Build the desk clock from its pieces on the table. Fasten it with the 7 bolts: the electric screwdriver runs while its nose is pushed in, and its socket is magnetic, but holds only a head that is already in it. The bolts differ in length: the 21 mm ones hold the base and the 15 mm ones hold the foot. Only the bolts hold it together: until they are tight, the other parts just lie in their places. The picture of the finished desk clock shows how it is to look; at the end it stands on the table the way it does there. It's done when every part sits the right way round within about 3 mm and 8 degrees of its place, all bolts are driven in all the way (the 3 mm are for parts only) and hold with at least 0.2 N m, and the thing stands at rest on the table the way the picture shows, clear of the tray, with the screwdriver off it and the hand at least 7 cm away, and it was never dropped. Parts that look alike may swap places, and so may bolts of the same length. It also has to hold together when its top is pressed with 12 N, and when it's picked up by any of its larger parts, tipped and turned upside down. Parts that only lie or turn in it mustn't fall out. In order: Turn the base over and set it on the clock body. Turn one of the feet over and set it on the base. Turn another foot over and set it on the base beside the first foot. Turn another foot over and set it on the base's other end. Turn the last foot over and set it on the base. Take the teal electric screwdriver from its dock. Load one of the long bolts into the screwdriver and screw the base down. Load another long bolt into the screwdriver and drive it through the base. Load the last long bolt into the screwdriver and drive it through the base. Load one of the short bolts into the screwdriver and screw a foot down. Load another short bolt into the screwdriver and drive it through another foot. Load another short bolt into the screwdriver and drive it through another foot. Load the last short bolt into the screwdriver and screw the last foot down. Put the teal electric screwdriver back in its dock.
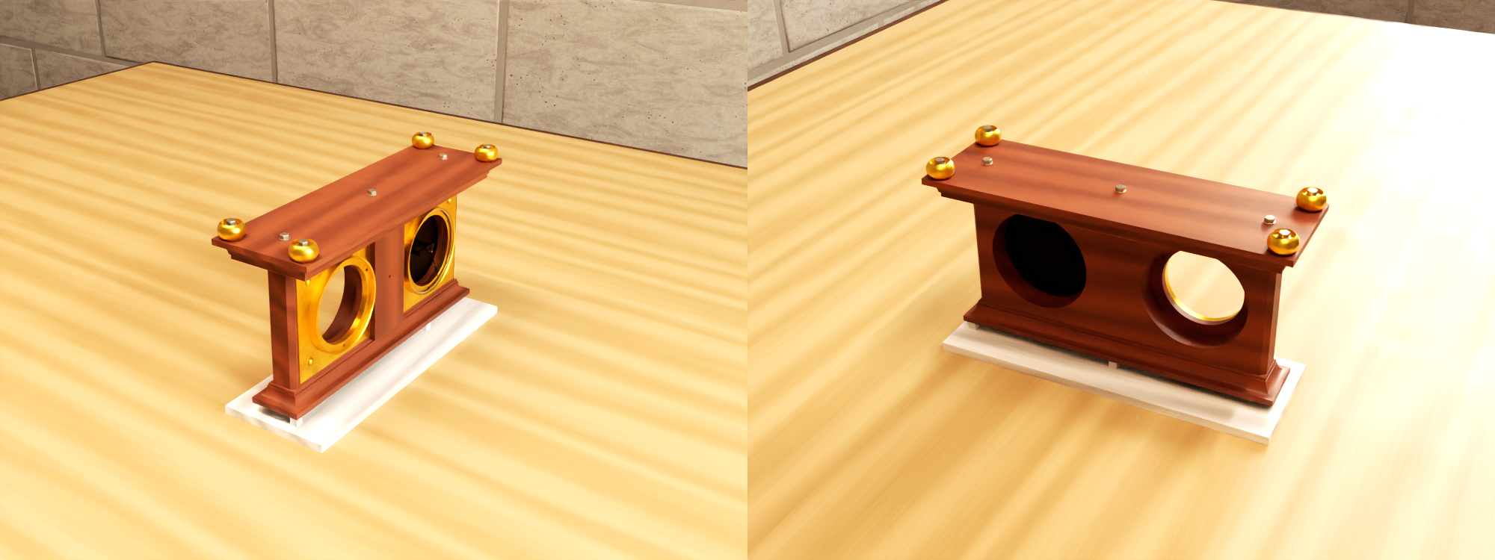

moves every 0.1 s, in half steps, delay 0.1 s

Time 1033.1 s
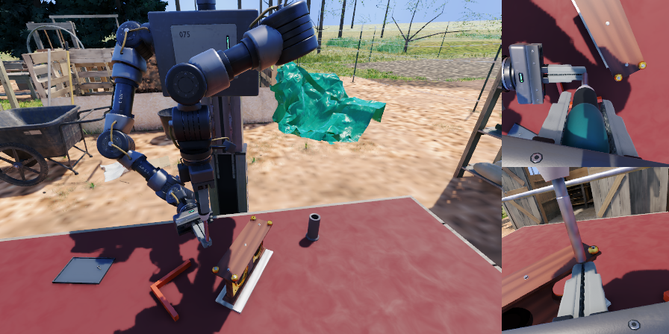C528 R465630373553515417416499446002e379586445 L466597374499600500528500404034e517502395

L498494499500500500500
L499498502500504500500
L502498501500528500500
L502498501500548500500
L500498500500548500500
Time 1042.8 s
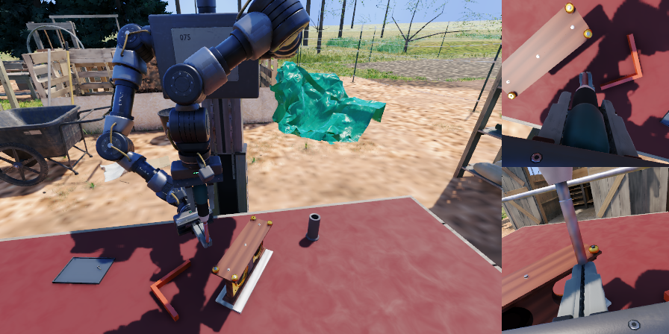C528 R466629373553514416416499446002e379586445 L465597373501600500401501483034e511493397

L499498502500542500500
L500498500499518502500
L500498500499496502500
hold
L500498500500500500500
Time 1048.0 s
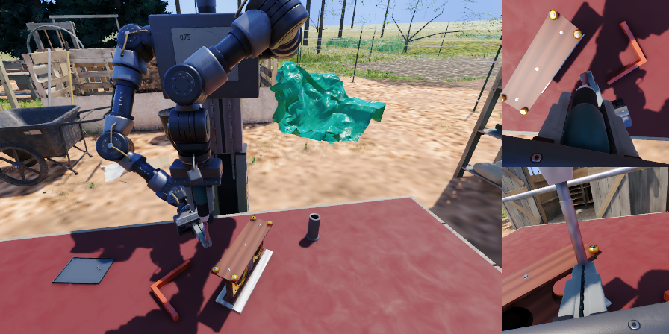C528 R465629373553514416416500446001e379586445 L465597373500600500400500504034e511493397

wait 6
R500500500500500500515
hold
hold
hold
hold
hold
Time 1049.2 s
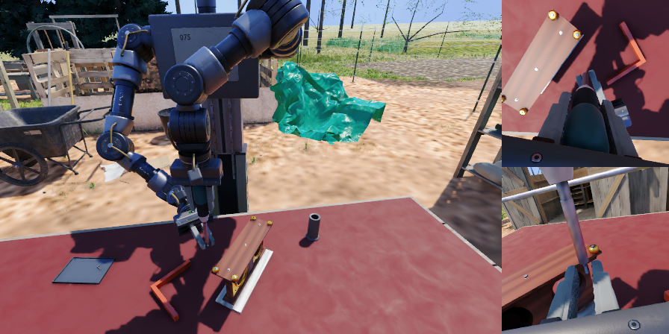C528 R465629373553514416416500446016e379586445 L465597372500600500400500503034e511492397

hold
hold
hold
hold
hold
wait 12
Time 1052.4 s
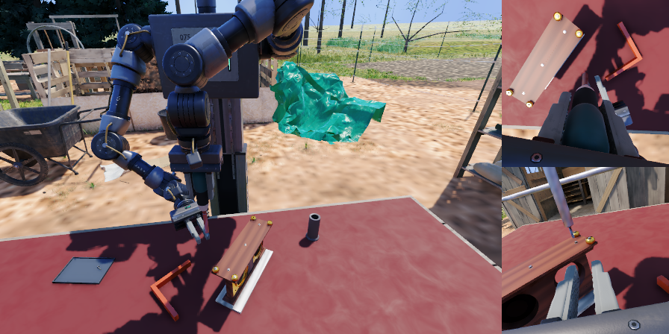C528 R459630380552519417415509448016e368585448 L467587374500600500400500504034e516484398

R398524510570522463500e394456508 L570492573
R399524504576528460500 L576504582
R400522499579536459500 L580516587
R408524500578542461500 L579520586
R410522501576548464500 L575524584
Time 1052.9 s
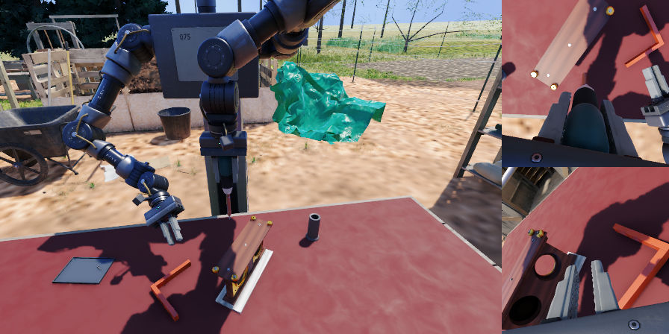C528 R435636381546551427418557489016e346575450 L484588392500600499400500503034e535482399

R414520503574552468500 L568528580
R415518504573558472500e463456484 L550534559
R416516503571562476500 L531536538
R412518502569568479500 L514528516e512536496
R412520502565572481500 L504514505501500498500
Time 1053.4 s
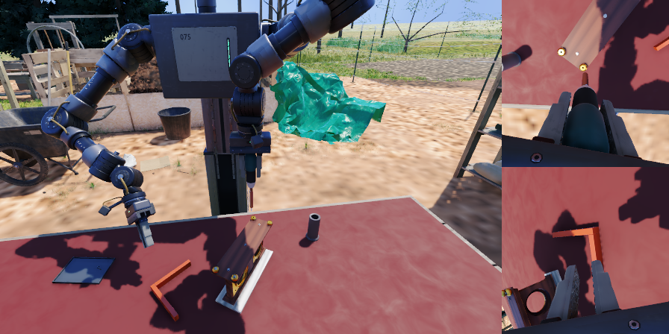C528 R414640382532579448447560560016e337565448 L497596407500600500400500503034e544489399

R409520503563576489500 L499504502
R409518503560578494500
R408518504557580500500
R404522504552582504500e527482456
R398528505547578508500
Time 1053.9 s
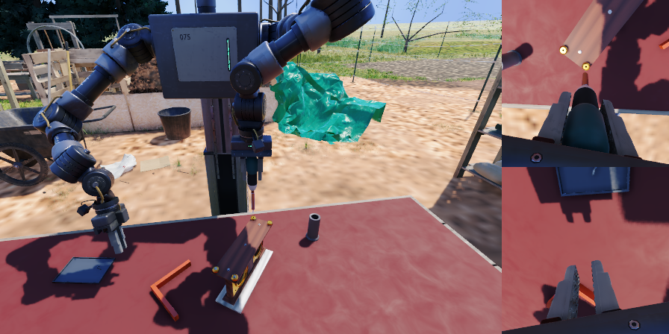C528 R394644382515595474499526596016e339562442 L497597407501600500400501503034e544490398

R399534504540572511500
R425538503529554511500
R457540504518534509500
R485530502509516505500
R497518498
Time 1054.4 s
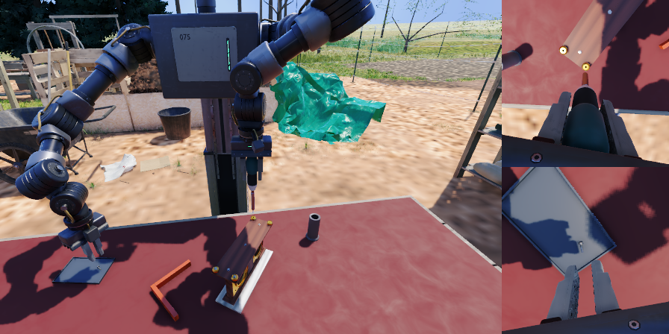C528 R373653383501600500549500587016e347561433 L497597407501600500400501503034e544490398

R502506497501502503500
R501502498 L500498500
hold
hold
hold
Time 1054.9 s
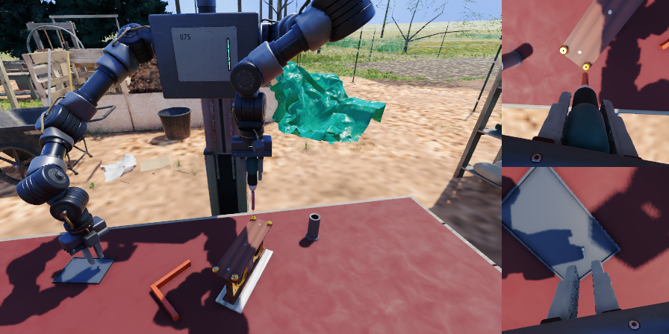C528 R373655383499600501550500586016e349561433 L497597407501600500400501503034e544490398

hold
hold
hold
hold
hold
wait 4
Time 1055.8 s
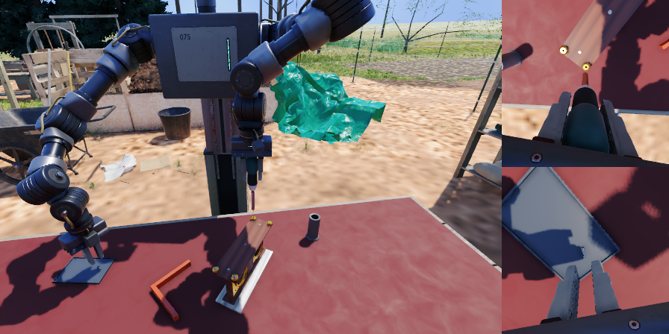C528 R373655383499600501550500586016e349561433 L497597407501600500400501503034e544490398

hold
hold
hold
hold
hold
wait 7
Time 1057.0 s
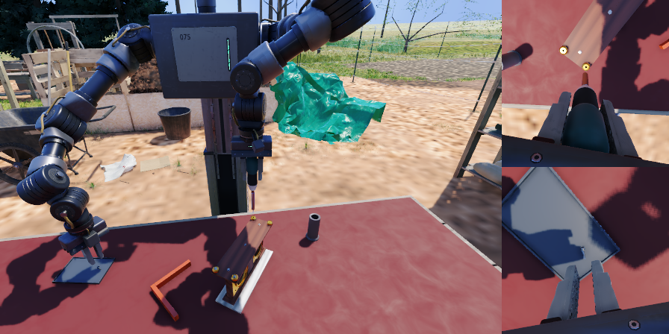C528 R373655383499600501550500586016e349561433 L497597407501600500400501503034e544490398

hold
hold
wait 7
L499498497
L498500492
L500502488
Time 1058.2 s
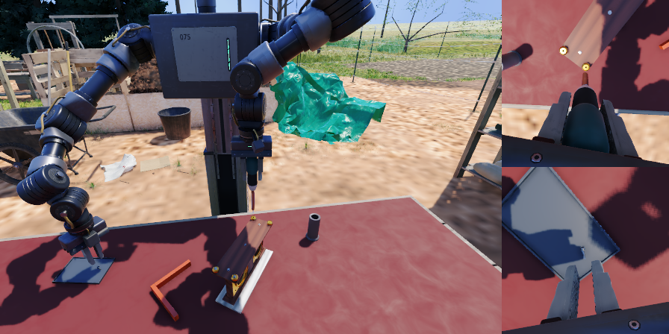C528 R373655383499600501550500586016e349561433 L497597406501600500400501503034e544490398

L499506490
L502508492
L502508497
L501506498
L500504500
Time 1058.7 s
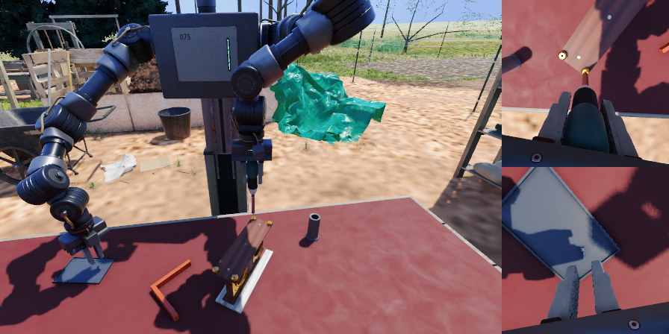C528 R373655383499600501550500586016e349561433 L497599404500600500400500503034e544492398

L500502500
L500502500
hold
L499502502
hold
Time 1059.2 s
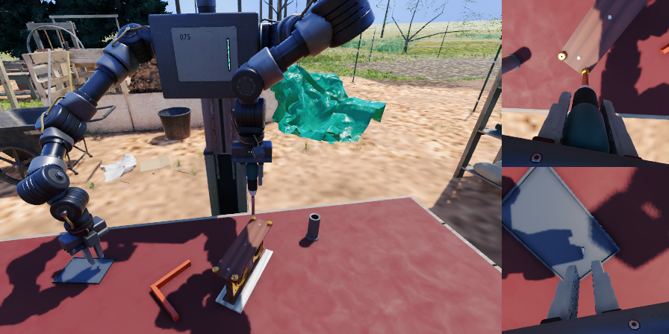C528 R373655383499600501550500586016e349561433 L497600404501600500400501503034e544493398

L502504501
L502504501
L502504501
L499502502
L500502500
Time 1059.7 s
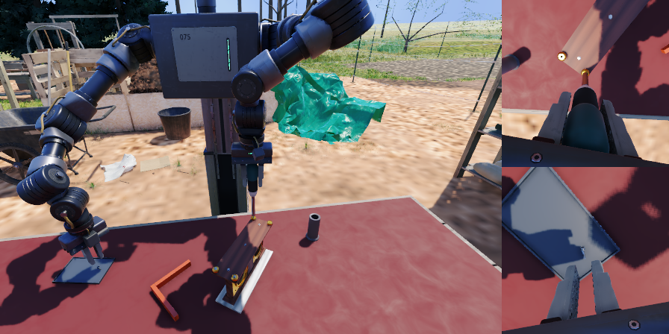C528 R373655383499600501550500586016e349561433 L497601404501600500400501503034e544494398

L500502500
L500502500
L499502502
L500502500
L500504500
hold
L500498500
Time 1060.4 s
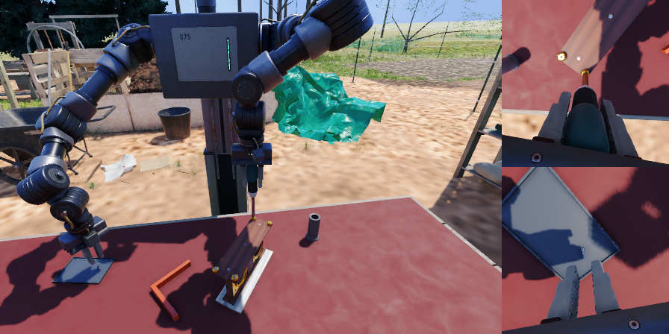C528 R373655383500600501550500586016e349561433 L497602404501600500400501503034e544495398

hold
hold
hold
hold
hold
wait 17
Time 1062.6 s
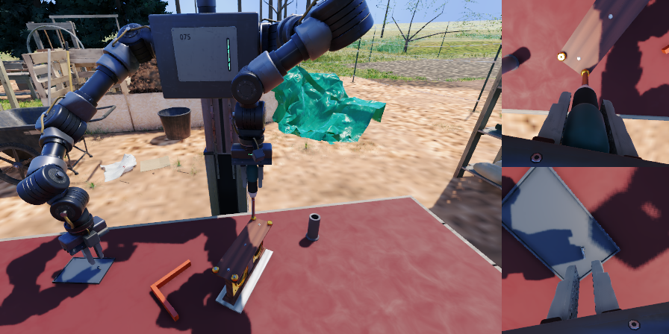C528 R373655383499600501550500586016e349561433 L497602404501600500400501503034e544495398

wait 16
R500500500500500500494
L500502500
R500504500 L500506500
R500508500 L500510500
R500510500500502500500 L500514500
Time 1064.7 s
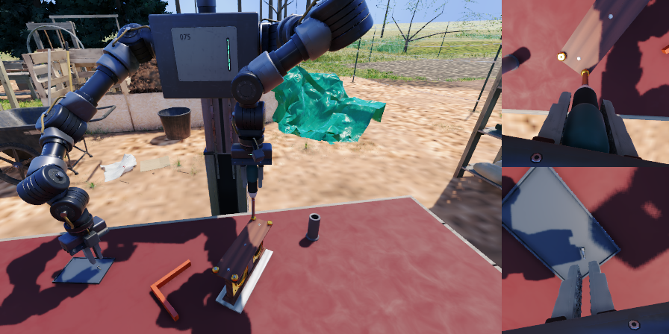C528 R373655383500600501551500586010e349562433 L497602404501600500400501503034e544495398

R501510498 L500512500
R501512498500502500500
R501514498500502500500
R499514497
R499514497500502500500 L502510501
